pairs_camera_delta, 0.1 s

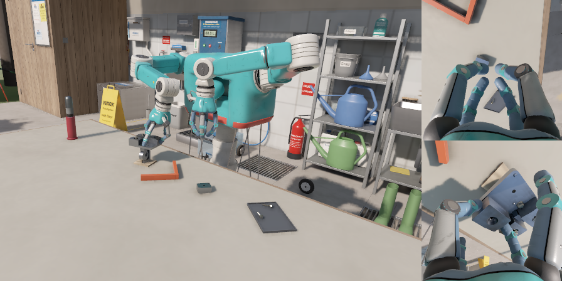R -218 -9 1171, -29 87 41, -88 -41 25, 41, tips 0 -26 123, 75 0 122, 0 28 123, -76 0 122. L -25 -26 1007, -6 95 31, 12 -31 94, 17, tips 0 15 123, 15 0 123, 0 -15 123, -15 0 123. Base. Camera 470, 6 -95 -31

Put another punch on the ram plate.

R: position x=-1 y=+0 z=+0 grip=+3 thumb thumb_x=+0 thumb_y=-3 thumb_z=+0 index index_x=+1 index_y=+0 index_z=+0 middle middle_x=+0 middle_y=+2 middle_z=+0 ring ring_x=+0 ring_y=+0 ring_z=+0 | L: position x=+0 y=+0 z=+0 rotation rx=+0.0 ry=+0.0 rz=+0.0 grip=+1 thumb thumb_x=+0 thumb_y=+0 thumb_z=+0 index index_x=+0 index_y=+0 index_z=+0 middle middle_x=+0 middle_y=+0 middle_z=+0 ring ring_x=+1 ring_y=+0 ring_z=+0 | base forward=+0 left=+0 turn_left=+0.0
